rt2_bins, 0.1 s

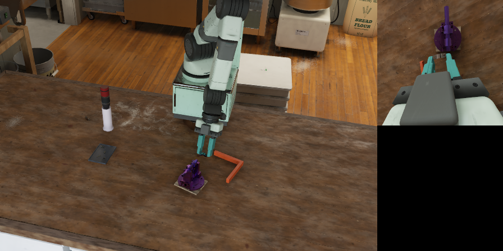R 382 78 130, 38 -4 -92, -22 -98 -5, 31. Camera 1693 292 1228, -79 -17 -59, -23 97 3

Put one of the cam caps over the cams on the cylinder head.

0 130 123 125 122 116 121 255
